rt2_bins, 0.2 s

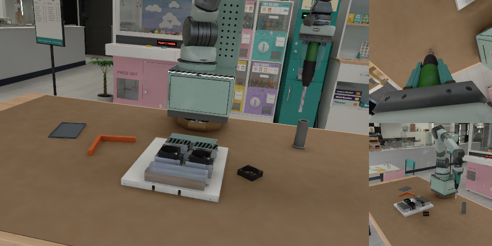R 176 363 315, 0 -1 -100, -33 -94 1, 37. Camera 1210 152 428, -93 -17 -33, -20 98 7

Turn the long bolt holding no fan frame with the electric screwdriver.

0 100 142 125 130 128 112 255
